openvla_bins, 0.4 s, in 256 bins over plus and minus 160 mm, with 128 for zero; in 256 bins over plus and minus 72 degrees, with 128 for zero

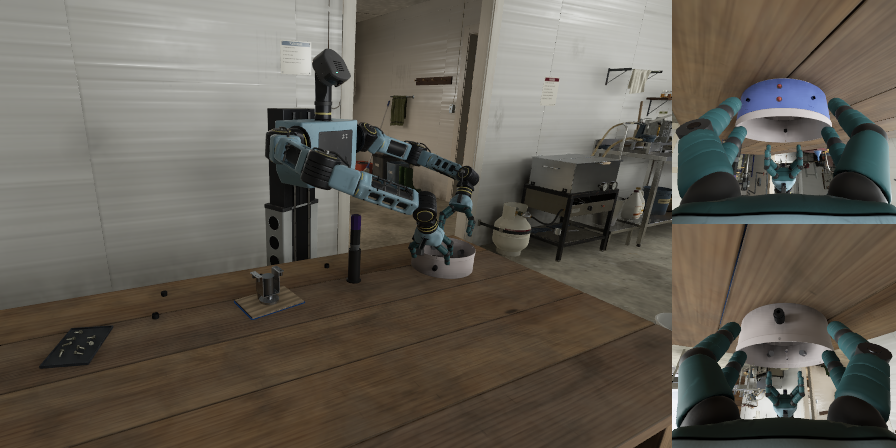R 305 94 1259, 27 64 72, -87 -17 47, 90, tips 19 -53 131, 19 53 131, -19 53 131, -19 -53 131. L 448 19 1495, -30 92 -24, 86 16 -47, 90, tips 19 54 131, 19 -52 131, -19 -52 131, -19 53 132. Base. Camera 1320, 2 -95 -30

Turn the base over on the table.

132 150 146 128 128 128 206 128 128 128 128 128 128 128 128 128 128 128 128 120 157 125 129 128 128 204 128 131 127 128 122 127 128 122 127 128 133 127 128 128 128
